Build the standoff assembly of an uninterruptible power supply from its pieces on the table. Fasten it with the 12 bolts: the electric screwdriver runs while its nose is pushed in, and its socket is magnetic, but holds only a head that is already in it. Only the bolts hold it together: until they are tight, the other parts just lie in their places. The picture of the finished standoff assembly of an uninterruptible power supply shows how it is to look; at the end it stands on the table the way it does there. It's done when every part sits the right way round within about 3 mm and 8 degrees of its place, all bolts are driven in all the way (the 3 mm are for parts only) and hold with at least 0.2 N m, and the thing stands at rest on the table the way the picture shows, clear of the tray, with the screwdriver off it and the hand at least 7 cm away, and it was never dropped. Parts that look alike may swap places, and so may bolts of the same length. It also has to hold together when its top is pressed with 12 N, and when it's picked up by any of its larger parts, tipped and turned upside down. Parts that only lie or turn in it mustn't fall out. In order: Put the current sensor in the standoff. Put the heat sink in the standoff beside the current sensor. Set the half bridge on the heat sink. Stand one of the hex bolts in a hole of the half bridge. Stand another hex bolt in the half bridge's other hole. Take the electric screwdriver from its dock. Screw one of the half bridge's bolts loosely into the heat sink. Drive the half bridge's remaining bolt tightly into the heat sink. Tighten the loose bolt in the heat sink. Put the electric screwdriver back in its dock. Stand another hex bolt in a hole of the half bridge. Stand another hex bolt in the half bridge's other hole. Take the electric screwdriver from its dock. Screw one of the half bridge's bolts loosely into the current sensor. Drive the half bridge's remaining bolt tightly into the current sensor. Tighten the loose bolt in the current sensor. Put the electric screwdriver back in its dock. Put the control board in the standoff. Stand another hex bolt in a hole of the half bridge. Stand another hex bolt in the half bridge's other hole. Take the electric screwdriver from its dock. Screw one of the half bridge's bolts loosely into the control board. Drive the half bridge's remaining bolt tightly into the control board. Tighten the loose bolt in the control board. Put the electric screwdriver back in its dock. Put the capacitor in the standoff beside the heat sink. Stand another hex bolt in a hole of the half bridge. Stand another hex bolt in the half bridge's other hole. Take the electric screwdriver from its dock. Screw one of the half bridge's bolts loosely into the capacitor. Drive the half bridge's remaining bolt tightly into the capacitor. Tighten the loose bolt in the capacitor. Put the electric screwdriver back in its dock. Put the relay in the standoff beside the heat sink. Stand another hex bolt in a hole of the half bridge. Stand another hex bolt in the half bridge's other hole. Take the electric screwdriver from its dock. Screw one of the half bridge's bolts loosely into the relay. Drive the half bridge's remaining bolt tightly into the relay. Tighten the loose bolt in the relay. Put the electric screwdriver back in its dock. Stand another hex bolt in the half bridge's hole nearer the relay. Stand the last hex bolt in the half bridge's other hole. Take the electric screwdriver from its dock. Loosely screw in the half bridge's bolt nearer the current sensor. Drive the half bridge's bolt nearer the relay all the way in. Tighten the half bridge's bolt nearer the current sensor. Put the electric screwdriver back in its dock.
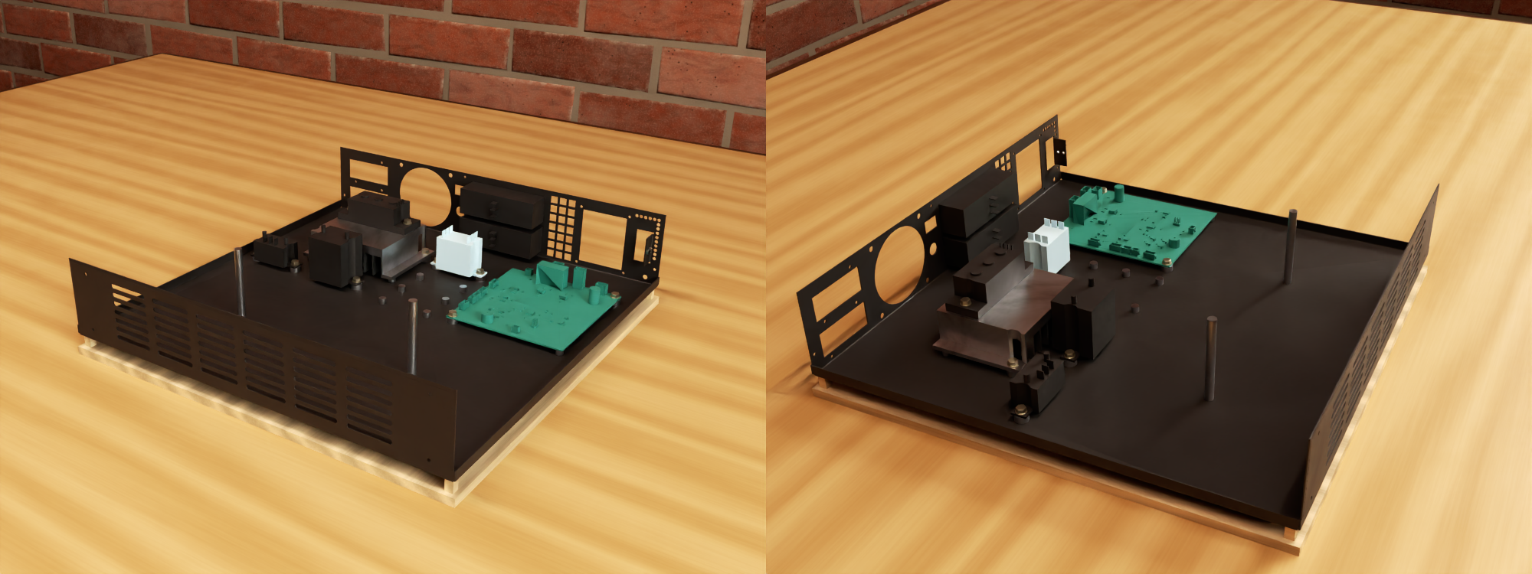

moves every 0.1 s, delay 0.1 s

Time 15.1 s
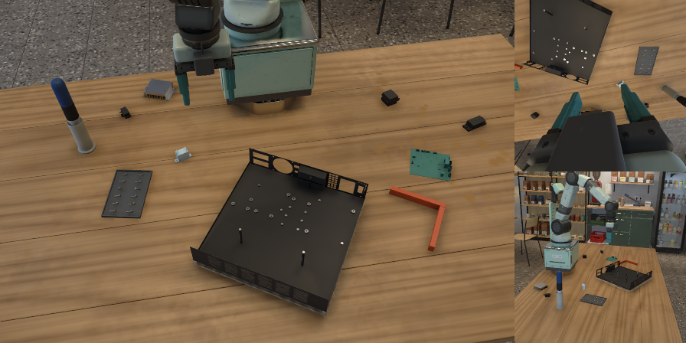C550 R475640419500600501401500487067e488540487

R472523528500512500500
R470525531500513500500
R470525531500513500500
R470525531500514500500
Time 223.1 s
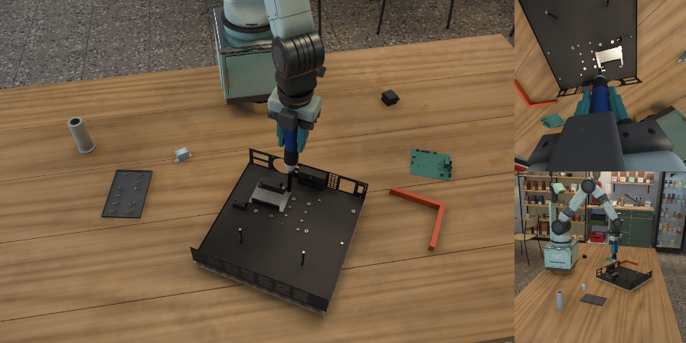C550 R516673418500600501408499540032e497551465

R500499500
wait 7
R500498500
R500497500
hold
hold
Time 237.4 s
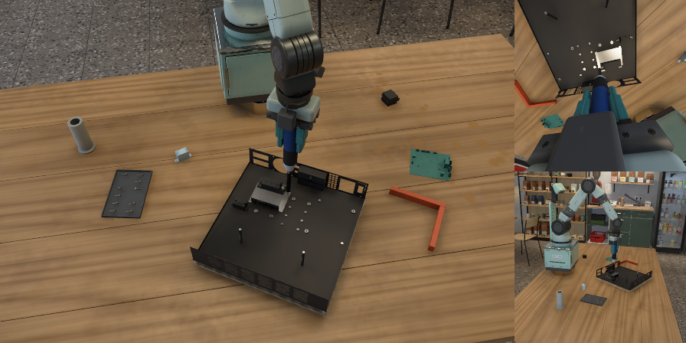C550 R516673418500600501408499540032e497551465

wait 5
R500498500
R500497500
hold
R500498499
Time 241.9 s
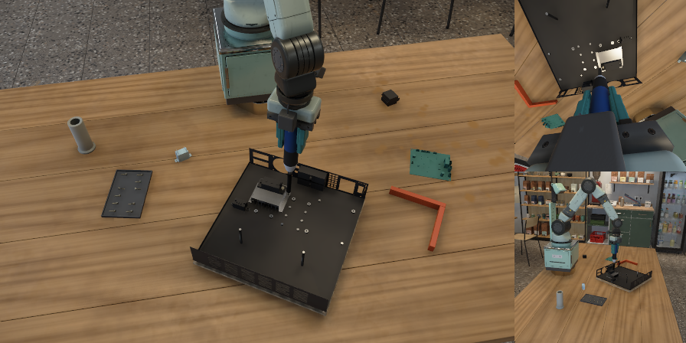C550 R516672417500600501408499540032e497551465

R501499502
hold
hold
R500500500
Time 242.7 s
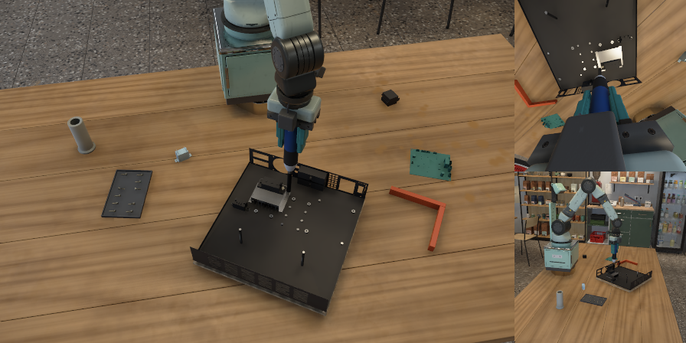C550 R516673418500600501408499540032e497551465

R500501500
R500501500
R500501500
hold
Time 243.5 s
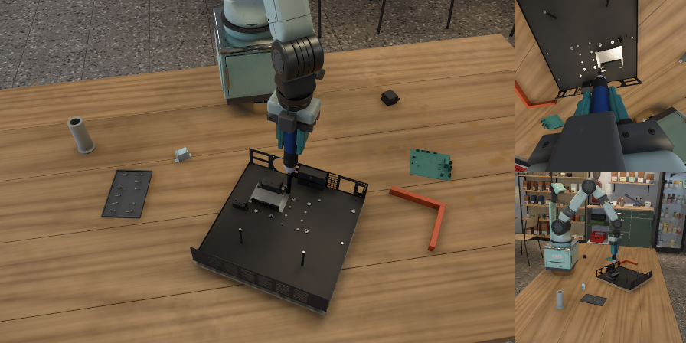C550 R516674418500600501408499540032e497551464

hold
hold
hold
hold
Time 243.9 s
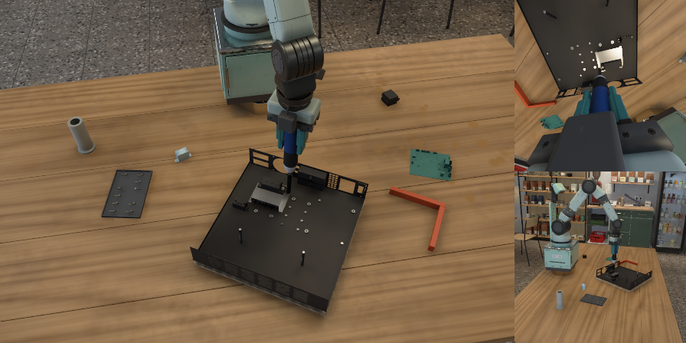C550 R516674418500600501408499540032e497551464

hold
R500500500
R500501500
R500501500
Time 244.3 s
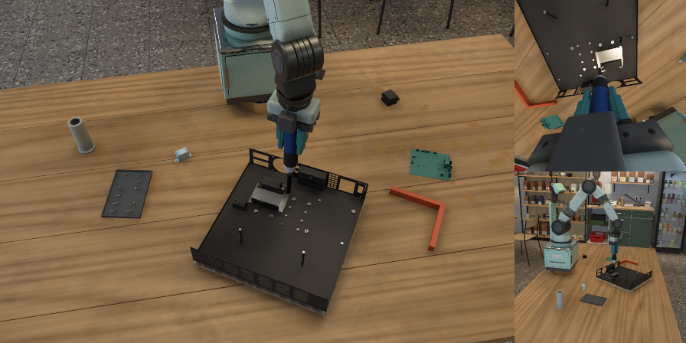C550 R516674418500600501408499540032e497552464

R500501500
R500499500
hold
hold
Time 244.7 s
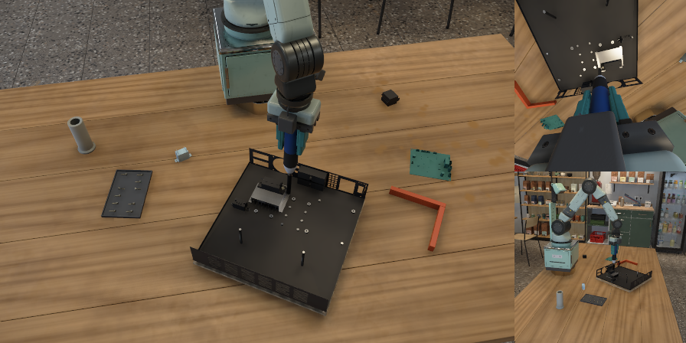C550 R516674418500600501408499540032e497552464

hold
hold
hold
hold
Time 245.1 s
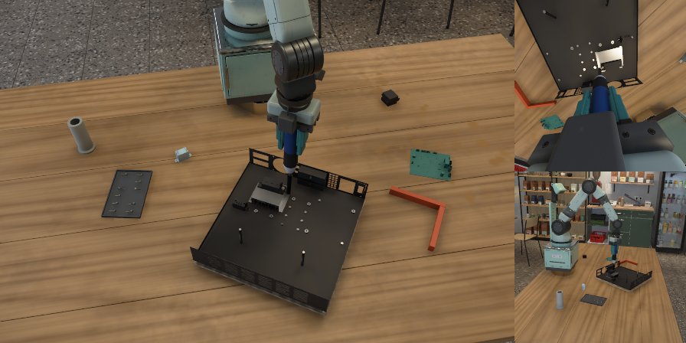C550 R516674418500600501408499540032e497552464

R500500500
R500501500
R500501501
R499502501
R499502502
R500501502
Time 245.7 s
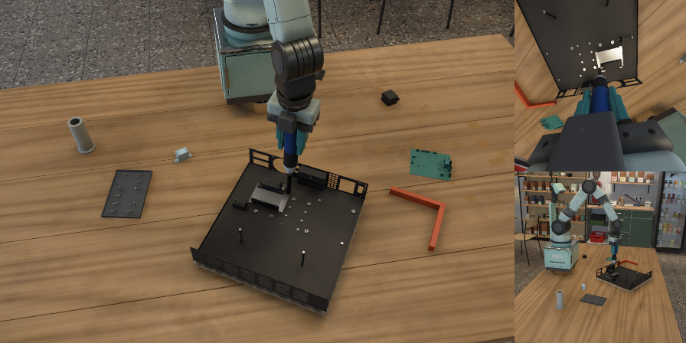C550 R516675418500600501408500540032e497552464

R501501502
R502502502
R502502501
R502501499
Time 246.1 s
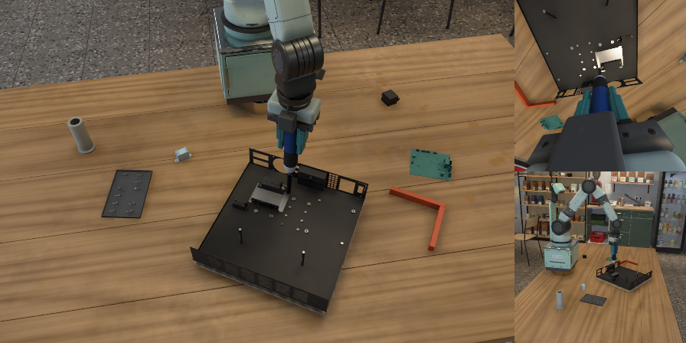C550 R516675418500600500408499540032e498551464

R502501498
R501501497
R499501497
R498501498
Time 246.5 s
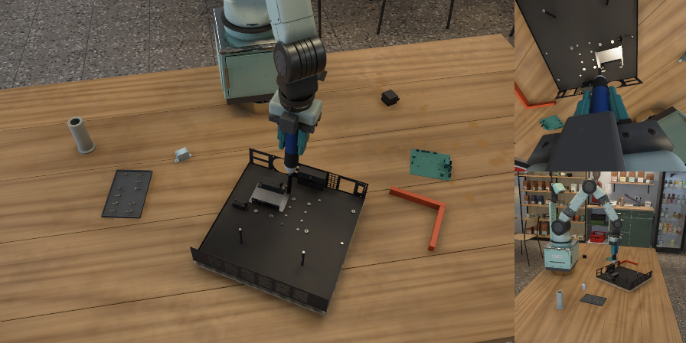C550 R517675418499600502408498540032e498552464

R497501500
R497501501
R498501502499500500500
R499501502
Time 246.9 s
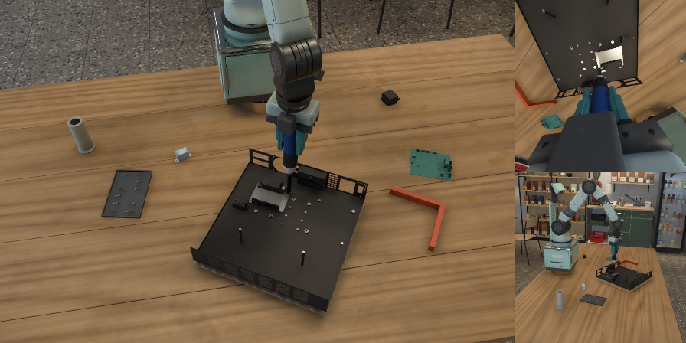C550 R516675418501600502408500540032e497552464

R500501502
R502501502
R502501501
R501501499
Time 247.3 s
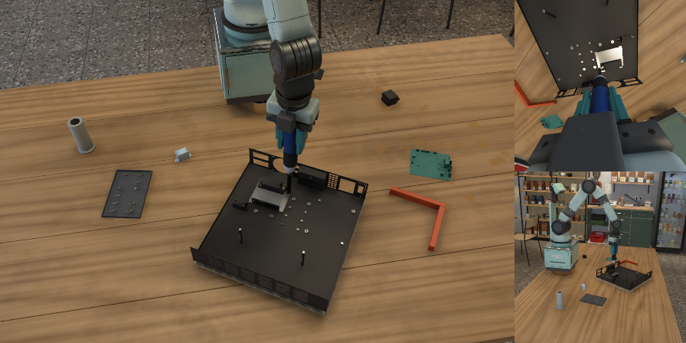C550 R516675418500600500408500540032e497551464

hold
R500500499
hold
hold
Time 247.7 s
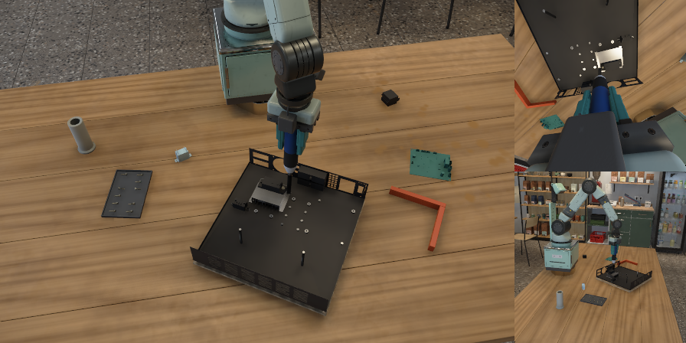C550 R516675418500600501408499540032e498552464

hold
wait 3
R500501500
hold
R500503501
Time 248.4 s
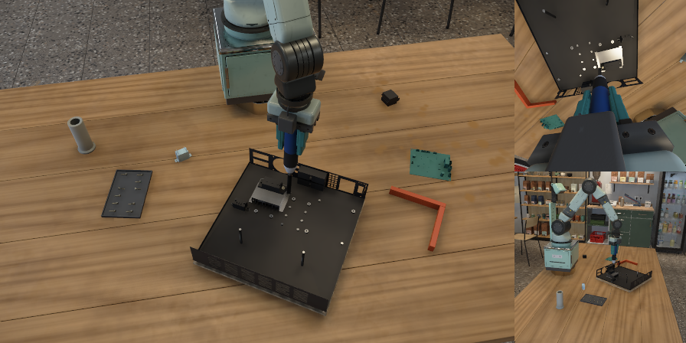C550 R516675418500600501408499540032e497552464

R500504501
R500504500
hold
R501503500
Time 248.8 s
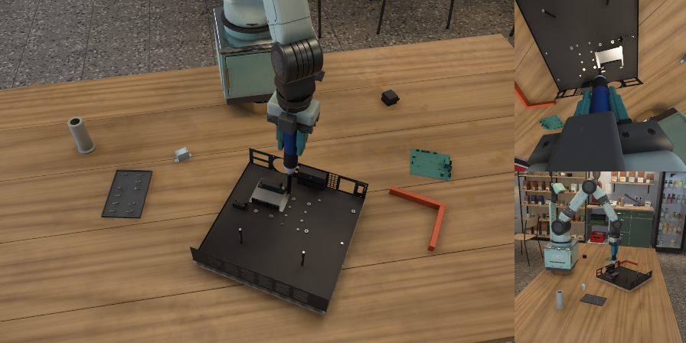C550 R516675418500600501408499540032e498552464

hold
hold
hold
hold
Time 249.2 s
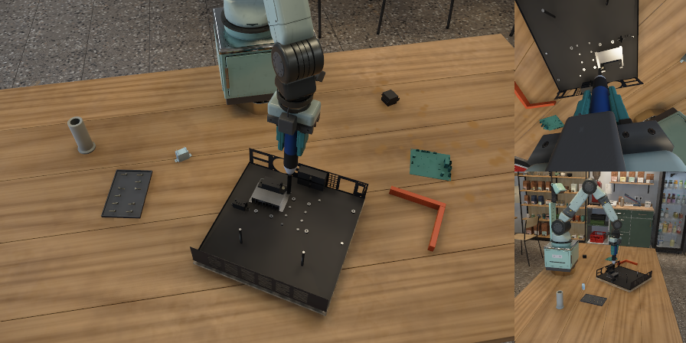C550 R516675418500600501408499540032e498552463

hold
hold
hold
R500501500
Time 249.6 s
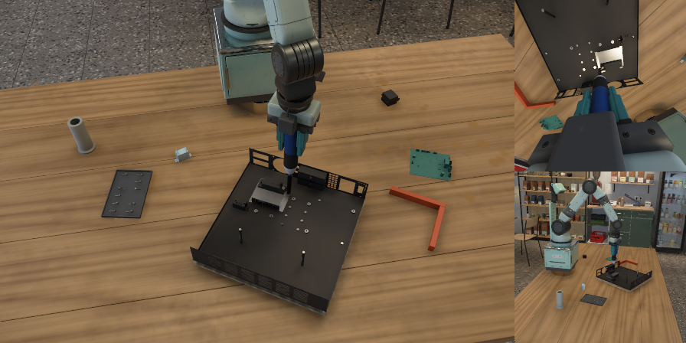C550 R516676418500600501408499540032e498552463

R500499500
hold
R501500500
hold
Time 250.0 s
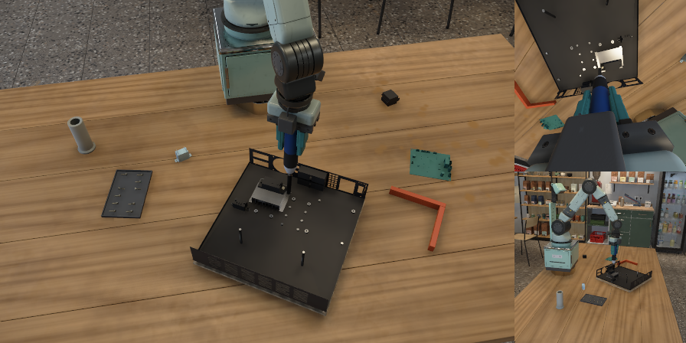C550 R516675418500600501408499540032e498552464

hold
hold
hold
R500500500
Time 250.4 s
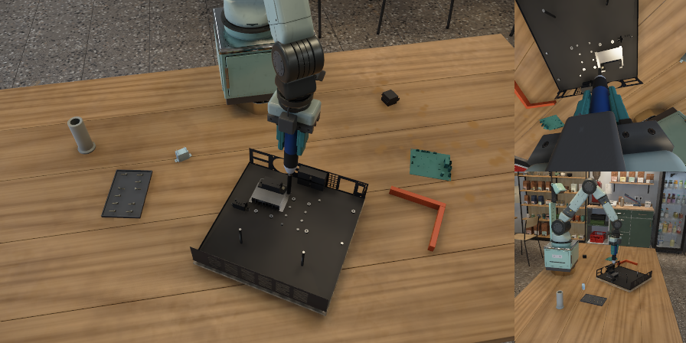C550 R516675418500600501408499540032e498552464

R500499500
R500498500
R500496500
R500494500
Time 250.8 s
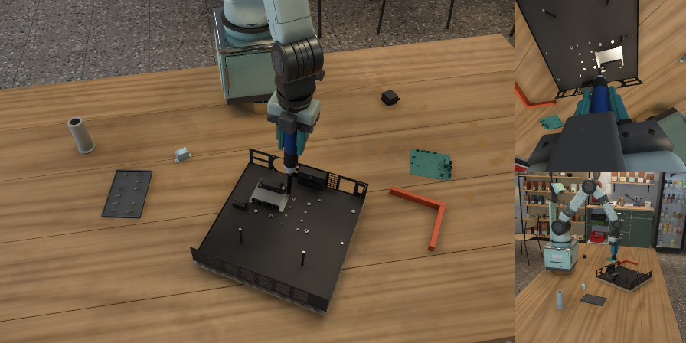C550 R516675418500600501408499540032e498552464

R502493499
R503493499
R503489499
R502485499
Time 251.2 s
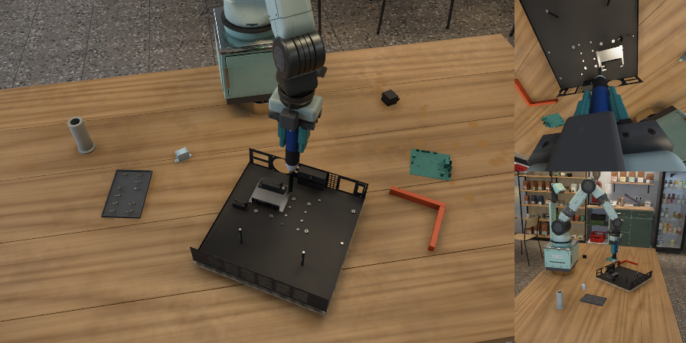C550 R517673418500600501408500540032e498551465

R500483499
R499484498
R495482495
R492482493
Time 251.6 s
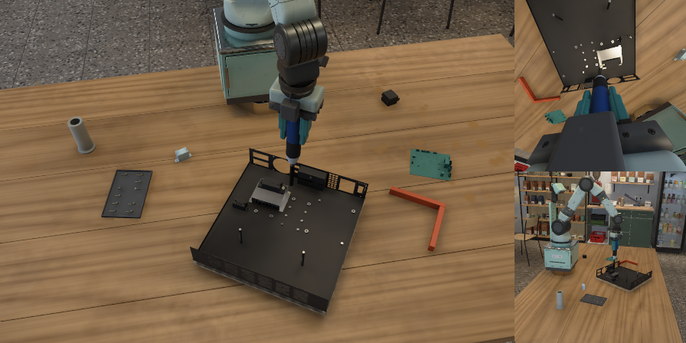C550 R517665417500600501408500540032e497548469

R493493494
R496504496
R498505499
R499501500
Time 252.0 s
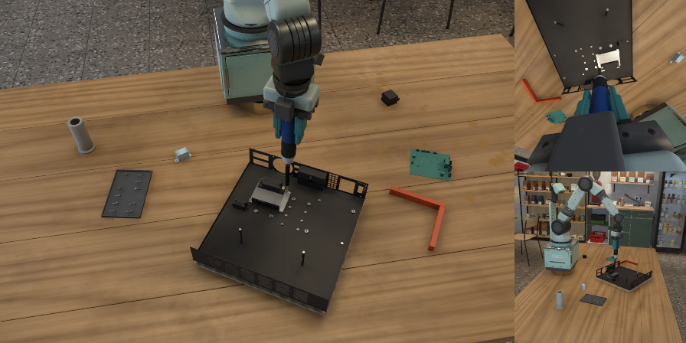C550 R514663415500600501408500540032e496548470

hold
hold
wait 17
R499501501
R498502502
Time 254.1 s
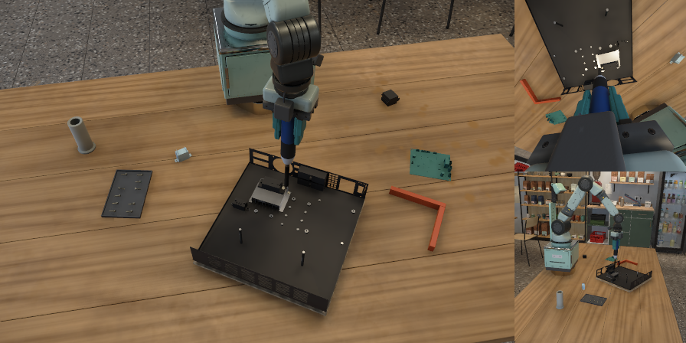C550 R514664415500600501408500540032e495548470

R498502502
R498502502
R498503502
R498503501
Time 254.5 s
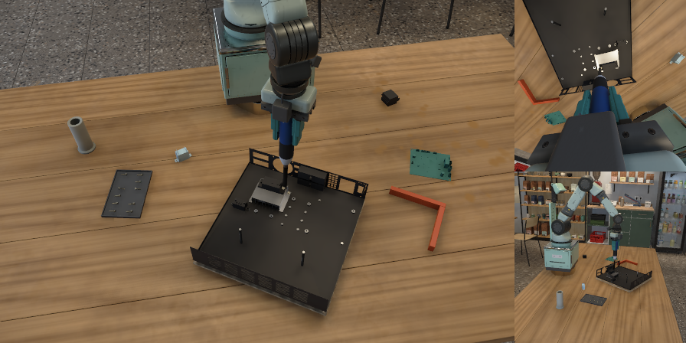C550 R513665416500600501408500540032e495548469

R499502501
R499501501
R499501500
R499501500
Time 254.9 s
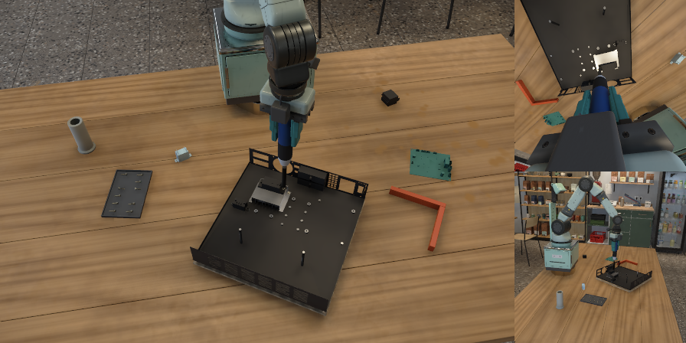C550 R513666416500600501408500540032e495548469

hold
R500500500
R500500500
hold
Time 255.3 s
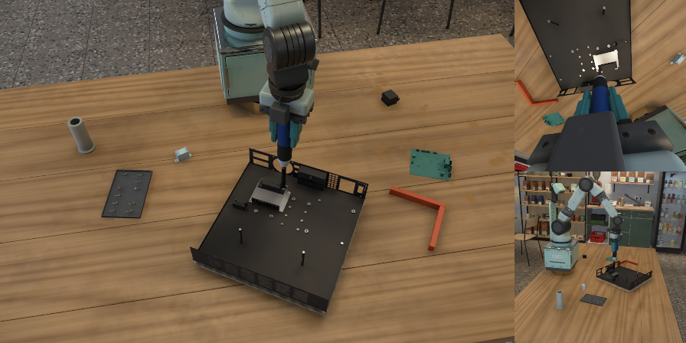C550 R512667416500600501408500540032e495549468

R500500500
R500501500
hold
R500499500
hold
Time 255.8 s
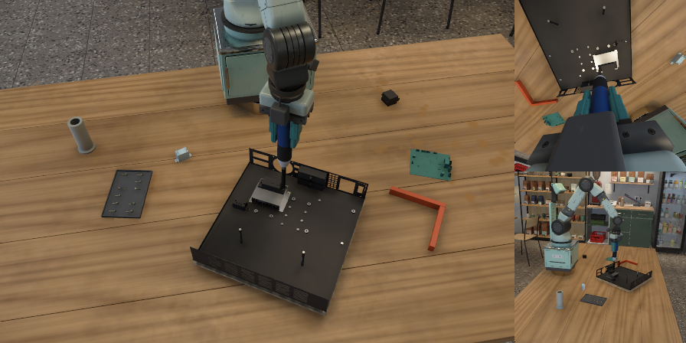C550 R512667416500600501408500540032e495549468

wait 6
R500501500
R500501500500494500500
R501501499500482500500
R501502499500473500500
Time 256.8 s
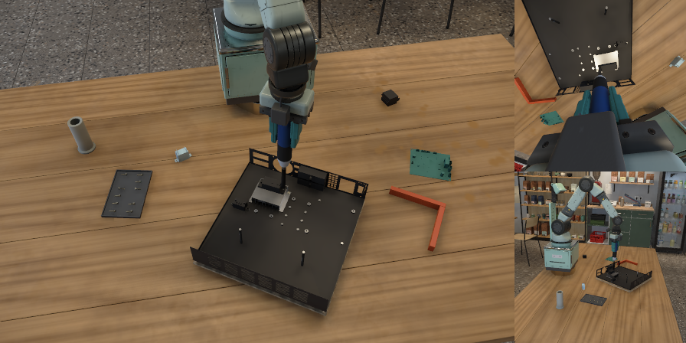C550 R512667416500600501406500533032e495549468

R500502499500470500500
R498501499500470500500
R497501500500470500500
R497502502500469500500
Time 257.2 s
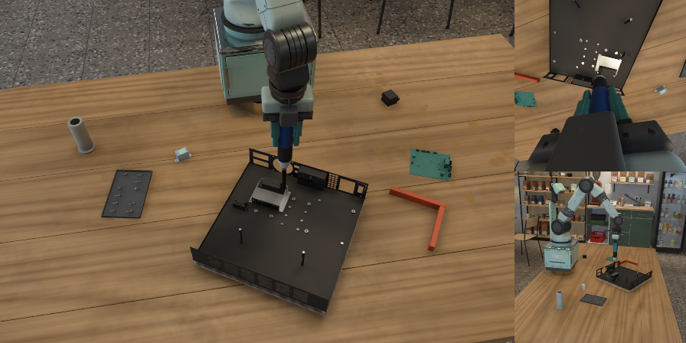C550 R512667415500600501401500489032e492550467

R498502503500470500500
R499501504500469500500
R500501504500469501500
R502501502501470501500
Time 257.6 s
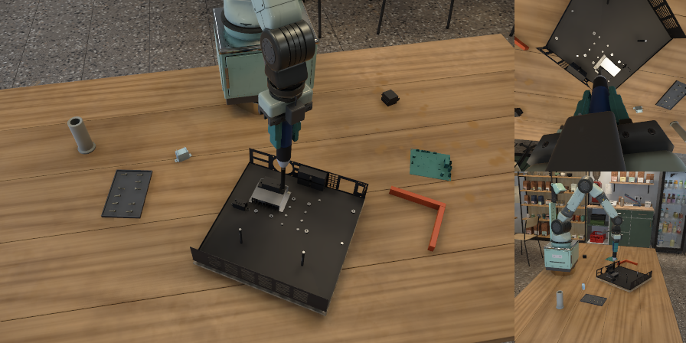C550 R512667416500600500416500446032e488550467

R502501501501470500500
R502501500501470500500
R502501498500470500500e488506494
R500501498500470500500
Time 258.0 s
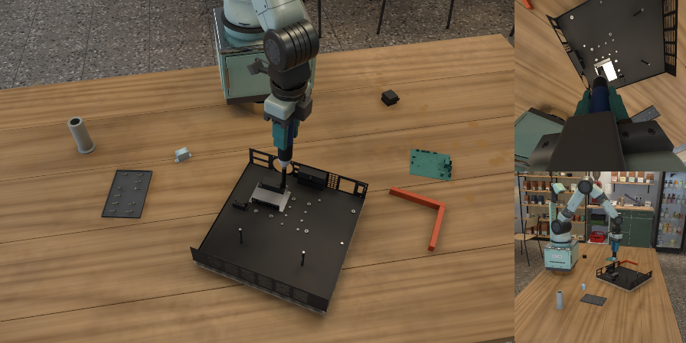C550 R513668416499600501449500414032e485551466

R498499499500471499500
R498499500500476499500
R499499500499488500500
hold
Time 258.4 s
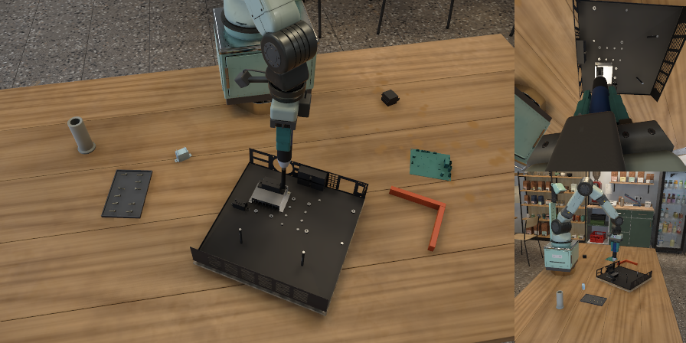C550 R512668416499600501485501401032e479553464

hold
hold
hold
R500500500
